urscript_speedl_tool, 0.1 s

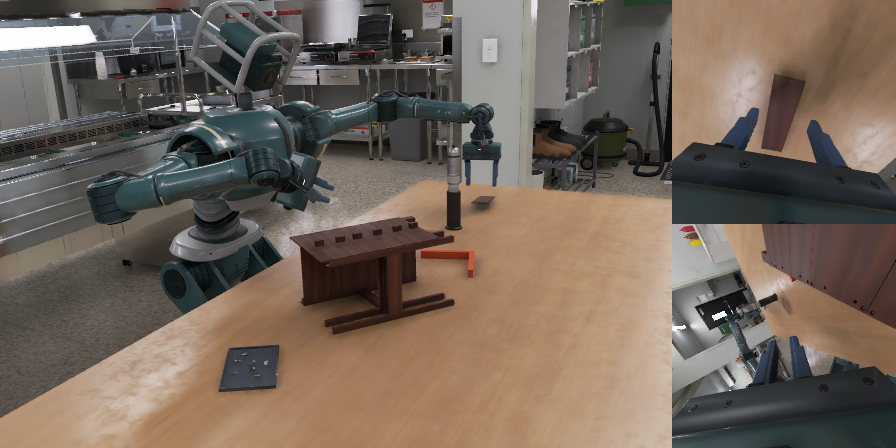R -42 369 1438, 55 46 70, -38 88 -29, 17. L 421 516 2043, 0 100 1, -94 0 35, 69. Base. Camera 595, -2 29 96, 100 5 0

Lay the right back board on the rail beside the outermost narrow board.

speedl(in_tool([0.000, 0.000, 0.000, 0.00, 0.00, 0.00]), a=5) # right
rq_move(215) # right
speedl(in_tool([0.003, -0.010, 0.040, 0.00, 0.00, 0.00]), a=5) # left
rq_move(96) # left
set_base([0.000, 0.000, 0.00])
